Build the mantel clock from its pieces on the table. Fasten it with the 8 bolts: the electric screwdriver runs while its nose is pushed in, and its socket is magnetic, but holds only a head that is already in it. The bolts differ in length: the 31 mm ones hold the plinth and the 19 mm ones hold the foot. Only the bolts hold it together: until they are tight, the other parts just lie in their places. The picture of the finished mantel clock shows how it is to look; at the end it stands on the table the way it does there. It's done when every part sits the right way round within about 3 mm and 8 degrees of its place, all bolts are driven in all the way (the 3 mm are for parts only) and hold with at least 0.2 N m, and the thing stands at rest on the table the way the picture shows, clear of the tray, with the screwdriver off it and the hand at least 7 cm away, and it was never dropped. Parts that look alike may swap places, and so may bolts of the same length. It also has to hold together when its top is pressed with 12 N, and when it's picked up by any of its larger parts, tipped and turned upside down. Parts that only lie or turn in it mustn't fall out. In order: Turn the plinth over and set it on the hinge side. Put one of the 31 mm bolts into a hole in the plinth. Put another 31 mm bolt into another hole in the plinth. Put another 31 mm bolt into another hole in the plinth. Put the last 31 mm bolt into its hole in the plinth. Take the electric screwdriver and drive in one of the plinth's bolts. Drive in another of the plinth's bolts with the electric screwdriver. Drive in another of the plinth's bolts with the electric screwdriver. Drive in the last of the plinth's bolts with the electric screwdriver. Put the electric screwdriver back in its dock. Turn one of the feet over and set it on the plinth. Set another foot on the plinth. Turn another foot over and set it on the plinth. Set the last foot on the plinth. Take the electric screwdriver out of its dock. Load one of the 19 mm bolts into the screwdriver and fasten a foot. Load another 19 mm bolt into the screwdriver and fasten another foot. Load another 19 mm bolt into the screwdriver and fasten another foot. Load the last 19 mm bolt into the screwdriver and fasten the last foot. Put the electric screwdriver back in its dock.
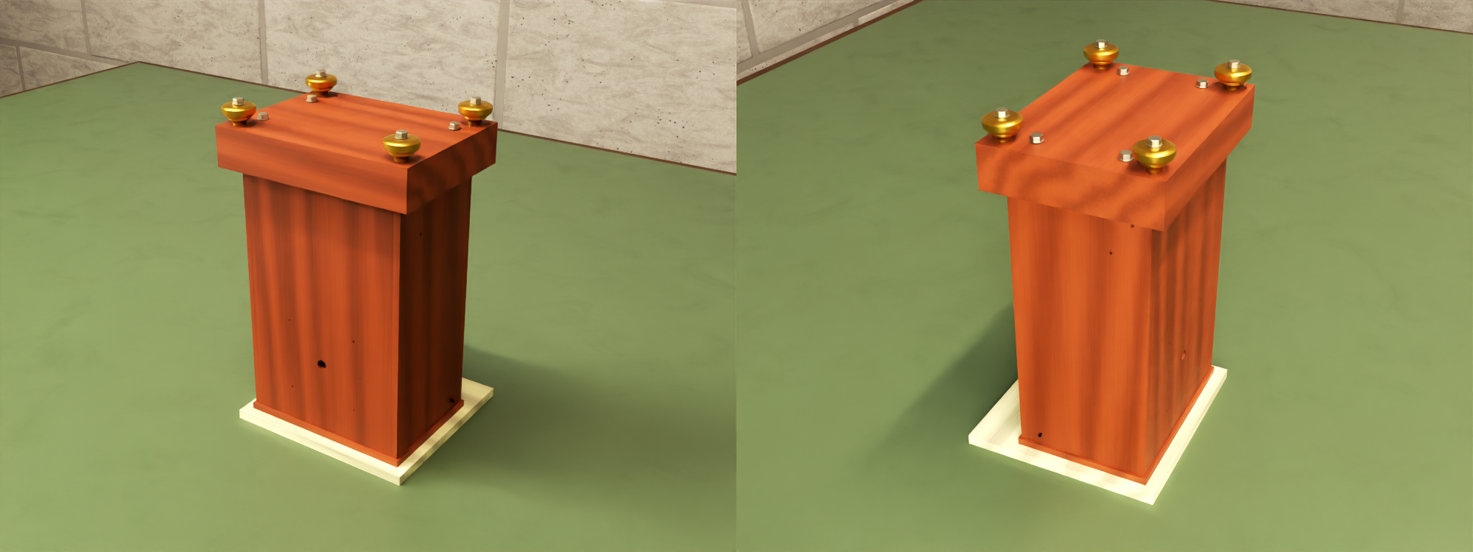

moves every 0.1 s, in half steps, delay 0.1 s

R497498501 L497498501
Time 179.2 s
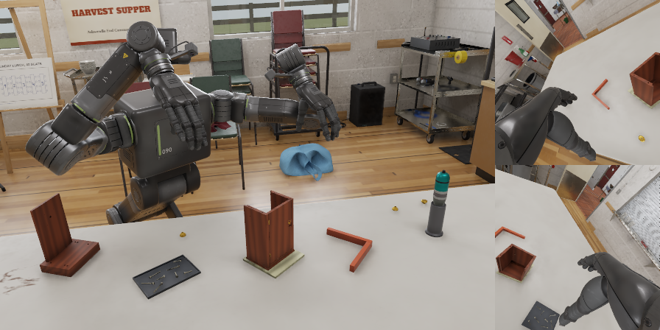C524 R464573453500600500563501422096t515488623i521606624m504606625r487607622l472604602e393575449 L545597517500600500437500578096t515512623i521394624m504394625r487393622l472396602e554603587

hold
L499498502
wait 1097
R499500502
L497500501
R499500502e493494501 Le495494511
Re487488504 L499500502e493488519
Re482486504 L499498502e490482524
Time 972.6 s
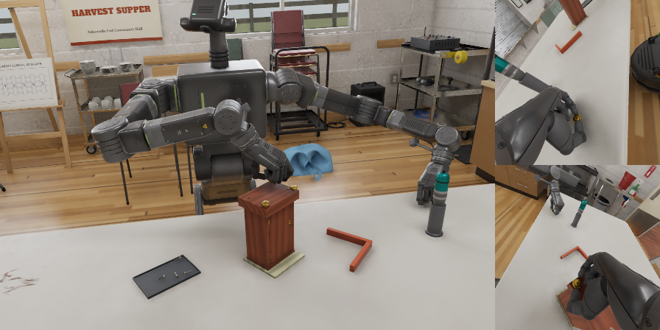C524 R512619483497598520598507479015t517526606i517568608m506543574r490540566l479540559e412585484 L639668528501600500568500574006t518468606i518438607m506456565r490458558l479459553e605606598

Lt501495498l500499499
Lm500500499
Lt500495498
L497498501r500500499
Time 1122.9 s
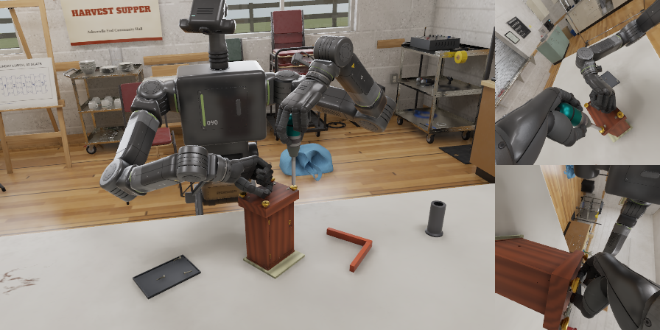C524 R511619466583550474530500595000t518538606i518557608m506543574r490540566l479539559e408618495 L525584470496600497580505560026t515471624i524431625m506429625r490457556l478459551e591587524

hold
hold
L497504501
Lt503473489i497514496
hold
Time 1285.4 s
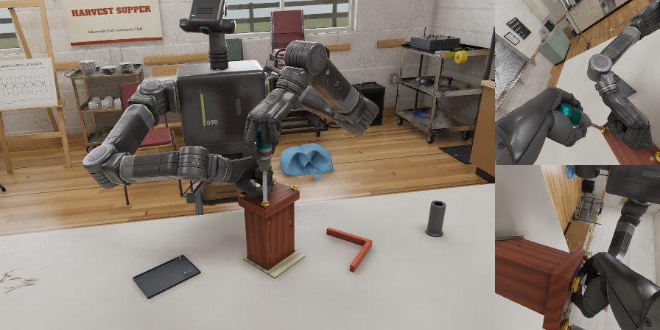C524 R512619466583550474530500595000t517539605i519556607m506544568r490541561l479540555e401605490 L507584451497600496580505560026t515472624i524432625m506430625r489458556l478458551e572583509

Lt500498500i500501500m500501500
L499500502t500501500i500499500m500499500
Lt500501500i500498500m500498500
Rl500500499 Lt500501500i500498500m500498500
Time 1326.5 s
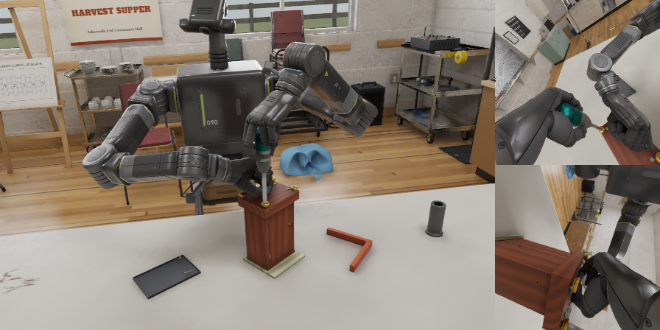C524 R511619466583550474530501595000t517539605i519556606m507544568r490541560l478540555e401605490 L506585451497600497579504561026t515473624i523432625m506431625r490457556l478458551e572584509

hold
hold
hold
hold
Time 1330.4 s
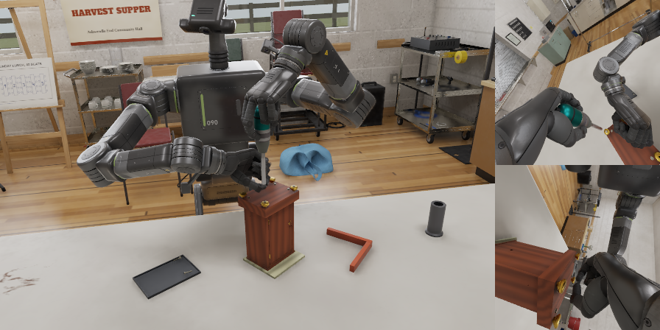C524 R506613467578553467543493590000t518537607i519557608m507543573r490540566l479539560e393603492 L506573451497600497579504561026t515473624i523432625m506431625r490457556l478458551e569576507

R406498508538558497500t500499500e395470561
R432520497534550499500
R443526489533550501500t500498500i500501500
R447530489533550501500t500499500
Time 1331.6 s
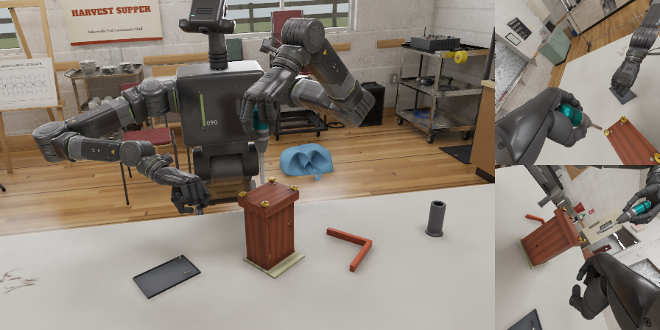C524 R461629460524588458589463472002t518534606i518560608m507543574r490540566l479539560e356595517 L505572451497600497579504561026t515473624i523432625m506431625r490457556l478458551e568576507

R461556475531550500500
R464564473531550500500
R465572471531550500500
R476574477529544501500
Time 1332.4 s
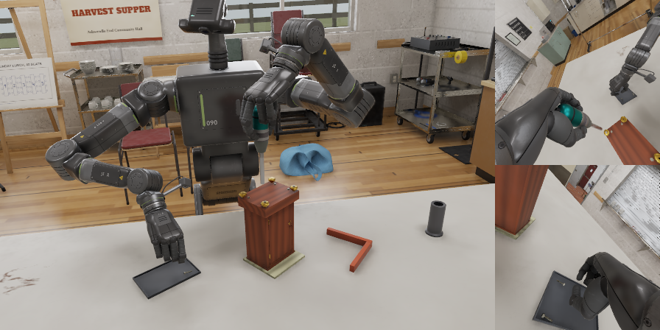C524 R449658452506599489550488414002t517534606i518560608m507543574r490540566l479539560e364609515 L505573451497600497579504561026t515473624i523432625m506431625r490457556l478458551e568576507

R509514505
hold
Lt504473491
hold
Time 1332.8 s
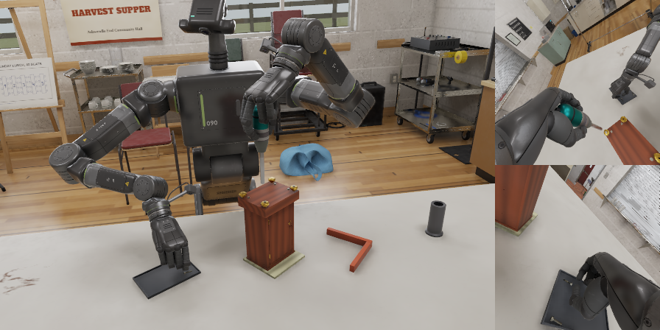C524 R451662452506599490549488413002t517534606i518560608m507543574r490540566l479539560e365611514 L505572451497600497579504561026t515473624i523432625m506431625r490457556l478458551e568576507

hold
Lt502473490
hold
R501498503
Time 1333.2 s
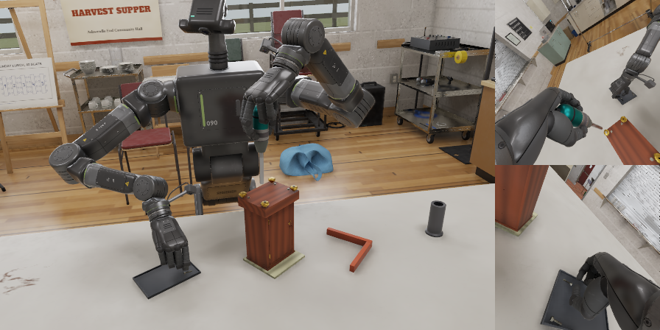C524 R451662452506599490549488413002t517534606i518560608m507543574r490540566l479539560e365611514 L505573451497600497579504561026t516473624i523432625m506431625r490457556l478458551e568576507

hold
hold
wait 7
Lt501474490
hold
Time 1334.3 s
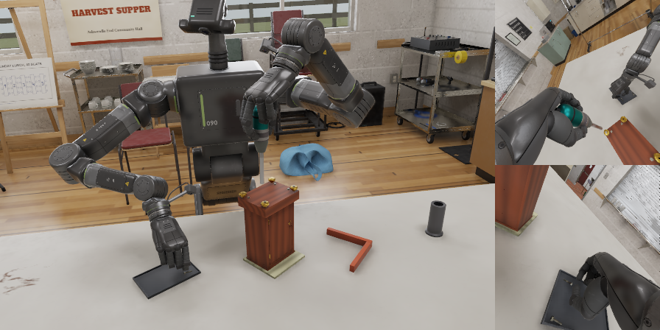C524 R451662452506599490549488413002t517534606i518560608m507543574r490540566l479539560e365611514 L505573451497600497579504561026t516473624i524432625m506431625r490457556l478458551e568576507

hold
hold
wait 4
R504500502
R505502503
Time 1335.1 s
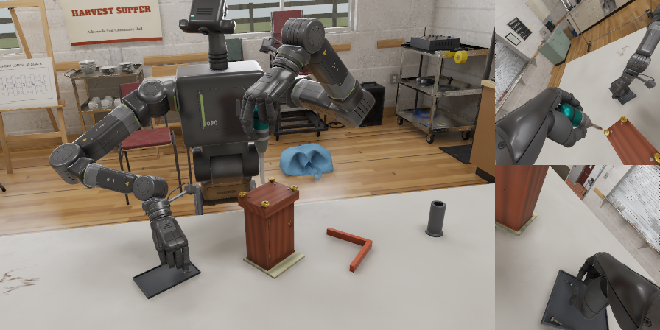C524 R451662452506599490549488413002t517534606i518560608m507543574r490540566l479539560e366611514 L505573451497600497579504561026t515473624i523432625m506431625r490457556l478458551e568576507

R508508502
R511514501
R513518502
R510520503
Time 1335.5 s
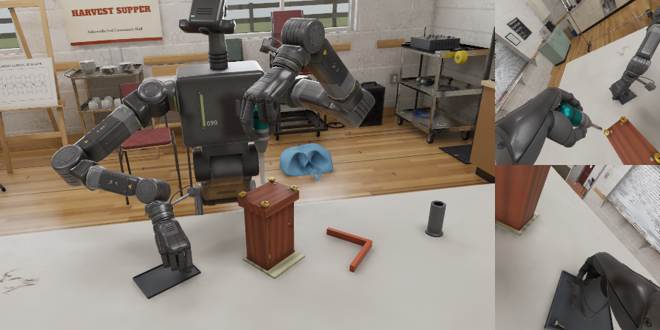C524 R453665452506599490549488413002t517534606i518560608m507543574r490540566l479539560e367613514 L505573451497600497579504561026t515473624i523432625m506431625r490457556l478458551e568576507

R505514503
R503506504
R501500503
Lt503474491
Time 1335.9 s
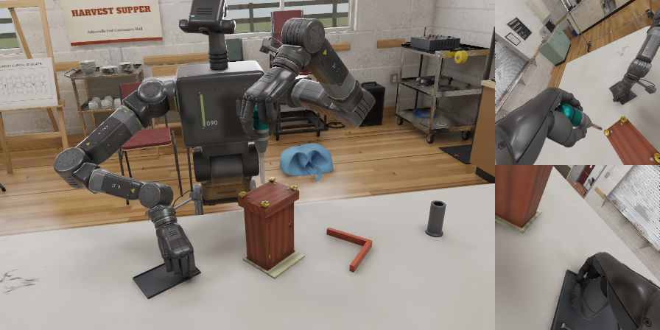C524 R454668452506599490549488413002t517534606i518560608m507543574r490540566l479539560e368615514 L505572451497600497579504561026t515473624i523432625m506431625r490457556l478458551e568576507

hold
Rt500499500
hold
R500500500
Rt500499501i500501500
R501502503
hold
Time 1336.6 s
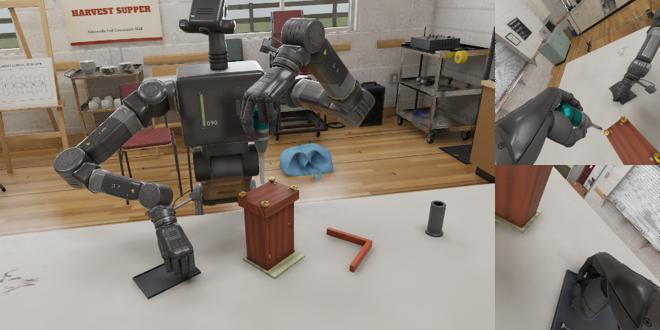C524 R454668452506599490549488414002t518534606i518560607m507543574r490540566l479539560e368615514 L505572451497600497579504561026t515473624i523432625m506431625r490457556l478458551e568576507

Ri499501501
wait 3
Rt500501501i500498501
Rt500502500i500498500l500500499
Rt501504498i501496498m500500497r500500498l501501498
Rt501506497i501494497r500500497l501500497
Rm500500497r500500497l501501497
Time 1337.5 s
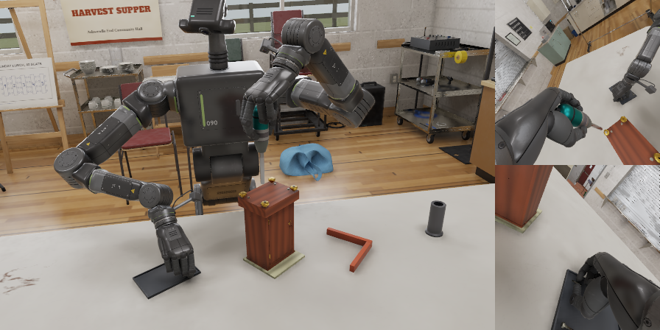C524 R454668452506599490549488413000t518537605i519557607m507543572r490540565l479539559e368615514 L505573451497600497579504561026t515473624i523432625m506431625r490457556l478458551e568576507

R502500501m500500497r500500497
R501496503t500503500m500500497r500500497l500500498 Lt502474491
R501502503i500498500m500500497r500500497l500500498
Rm500500497r500500497l500500498
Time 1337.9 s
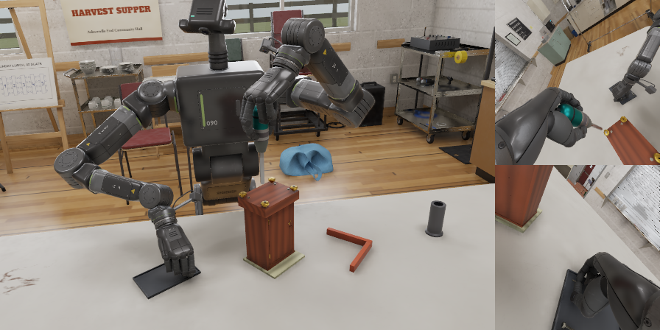C524 R454668452506599490549488414000t518540604i519554606m507544569r490540561l479539555e368615514 L505572451497600497579504561026t515473624i523432625m506431625r490457556l478458551e568576507

Rm500500497r500501497l500501498
Rm500500497l500501498
Rt500503499i500497499m500500497r500501498l500501498
Rm500501498l500501498
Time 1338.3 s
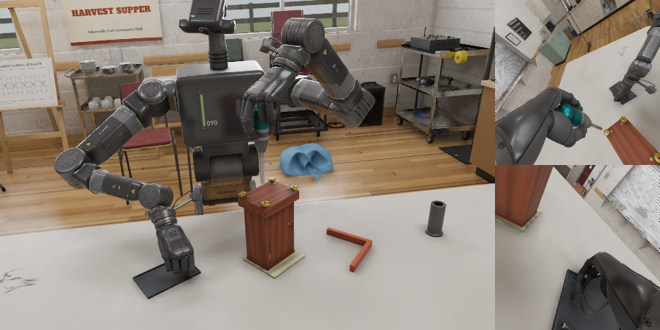C524 R454668452506599490549488414000t518540604i519554606m507544565r490541558l479541553e368615514 L505572451497600497579504561026t515473624i523432625m506431625r490457556l478458551e568576507

Rt500504499i501496499r499501499
Rm500501499l500501499
Rr499501499
Rr500501499
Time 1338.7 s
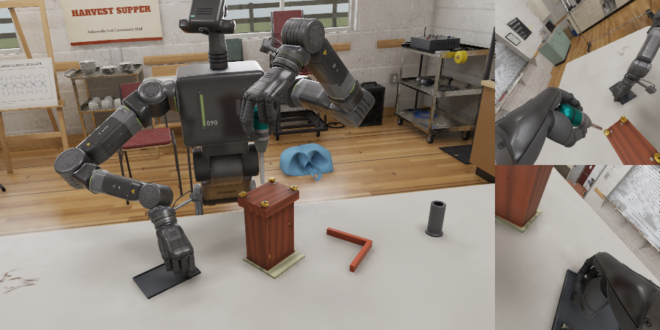C524 R454668452506599489549488414000t518540605i520553607m507545563r490542557l478542551e368615514 L505573451497600497579504561026t515473624i523432625m506431625r490457556l478458551e568576507

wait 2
Rr500501500
hold
Re528586550
R501502503
R494502504t500506497i500495497
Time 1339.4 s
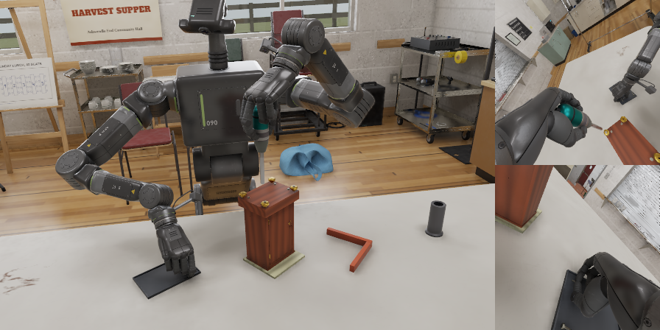C524 R455668452506599489549488414000t518540605i520553607m507545563r490543556l478542551e370620517 L505572451497600497579504561026t515473624i523432625m506431625r490457556l478458551e568576507

R497494501499502502500
R498486499
R500482500
R499484502
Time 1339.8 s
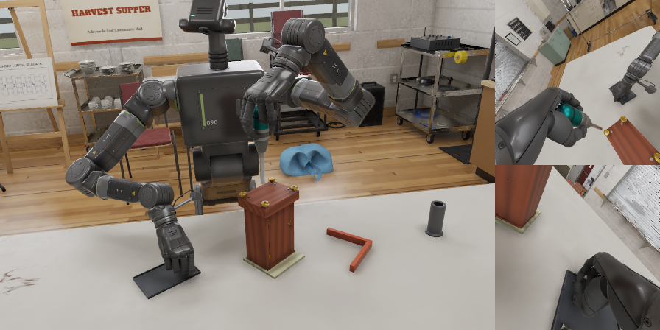C524 R454667452506599490548488413000t518541605i519553607m507545563r490543556l478542551e372625520 L505573451497600497579504561026t515473624i523432625m506431625r490457556l478458551e569576507

R501488503
hold
hold
R502498501
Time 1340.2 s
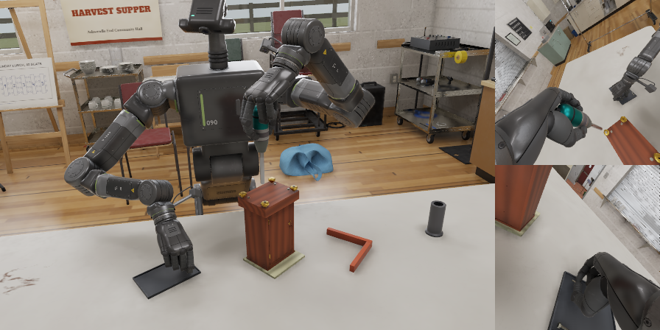C524 R454665452506599490548488413000t518541605i519553607m507545563r490543556l478542551e371625520 L505572451497600497579504561026t515473624i523432625m506431625r490457556l478458551e569576507

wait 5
Rt501505497
hold
hold
hold
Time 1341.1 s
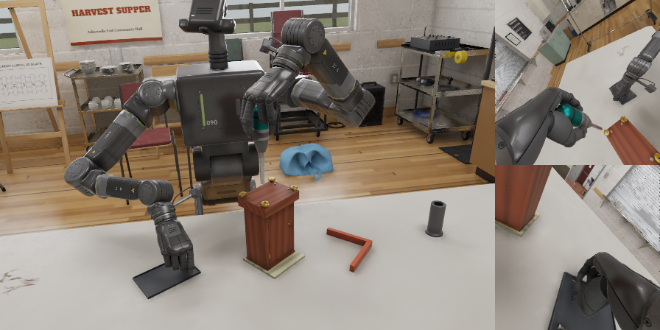C524 R454665452506599490548488413000t518540605i519553607m507545563r490543556l478542551e371625520 L505573451497600497579504561026t515473624i523432625m506431625r490457556l478458551e569576507

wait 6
R501492503
R501486503500498500500
R500482500500490500500
R499482502502480501500
R498486504502472501500
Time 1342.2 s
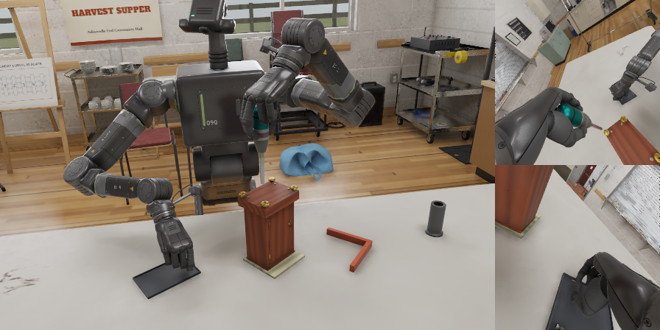C524 R454663452506599490551488415000t518540605i519553607m507545563r490543556l478542551e371623519 L505573451497600497579504561026t515473624i523432625m506431625r490457556l478458551e569576507

R495492504502468501500
R495498506501466503500
R495502506501466503500
R497504505502466501500
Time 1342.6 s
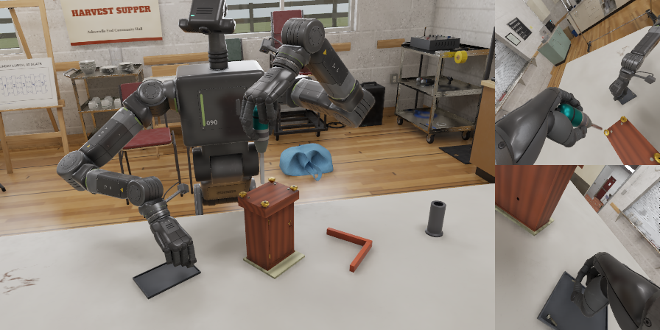C524 R453662453506600492569490428000t518540605i519553607m507545563r490543556l478542551e368618518 L505573451497600497579504561026t515473624i523432625m506431625r490457556l478458551e569576507

R498506504502466501500
R498506504502466501500
R498506504502466501500
R499508502501466503500
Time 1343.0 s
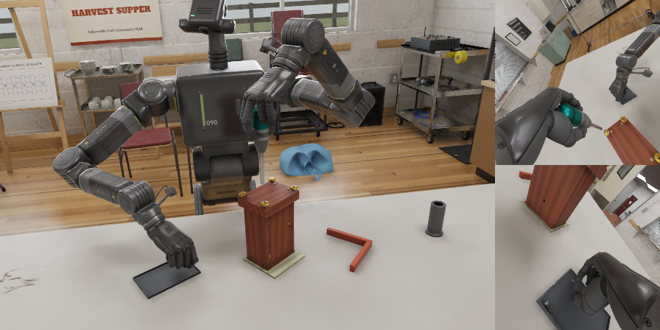C524 R452664453507600496585492448000t518540605i519553607m507545563r490543556l478542551e367615516 L505573451497600497579504561026t515473624i523432625m506431625r490457556l478458551e569576507

R501510503501468503500
R501510503500474500500
R501512503500482500500
R501510503
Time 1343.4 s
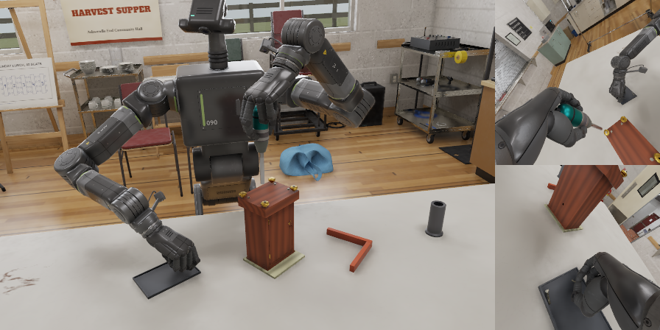C524 R452666454507600498595493469000t518540605i519553607m507545563r490543556l478542551e369615513 L505573451497600497579504561026t515473624i523432625m506431625r490457556l478458551e569576507

R501508503
hold
hold
Rt501505498
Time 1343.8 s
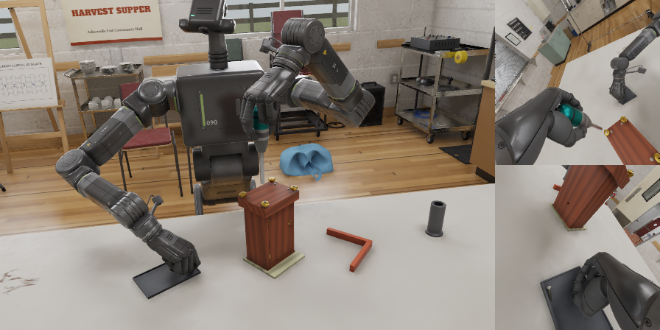C524 R452668454507600498596493472000t518540605i519553607m507545563r490543556l478542551e370615513 L505572451497600497579504561026t515473624i523432625m506431625r490457556l478458551e569576507

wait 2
Rt500503499i500498499
Rt500500499i500499500
Rt500499500i500501500
Rt500498500i500502500
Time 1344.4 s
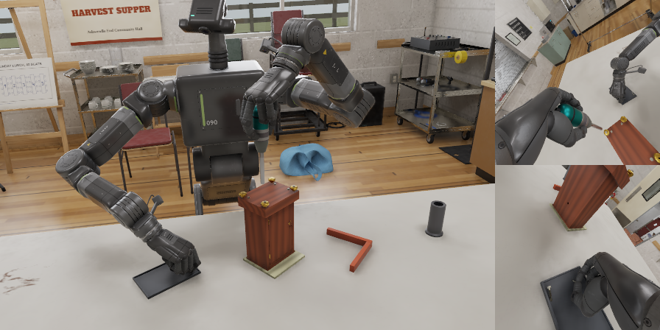C524 R452668454507600498596493472000t518540605i519553607m507545563r490543556l478542551e370615513 L505573451497600497579504561026t515473624i523432625m506431625r490457556l478458551e569576507

Rt500498500
Ri500502500
Rt500496501i499503500
Rt500496501
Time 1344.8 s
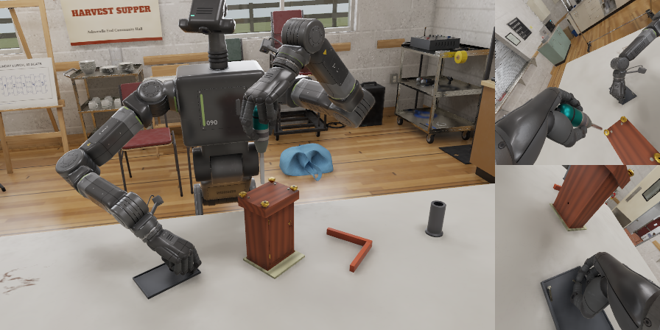C524 R452668454507600498596493472000t518538605i519556607m507545563r490543556l478542551e370616513 L505573451497600497579504561026t515473624i523432625m506431625r490457556l478458551e569576507

Rt500496501
hold
Rt500497501
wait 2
Rt500499500
R501498503500498500500
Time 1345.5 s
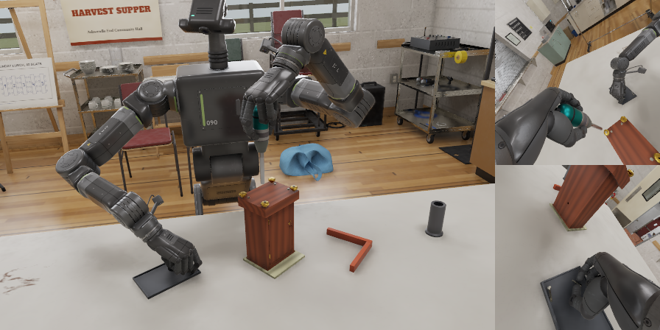C524 R452668454507600498596493472002t518534605i518558607m507545563r490543556l478542551e370616513 L505573451497600497579504561026t515473624i523432625m506431625r490457556l478458551e569576507

R500496504
R501496507t500500501
Rt500501501i500501500m500500502r500499501l500499501
Rm500499506r500500503
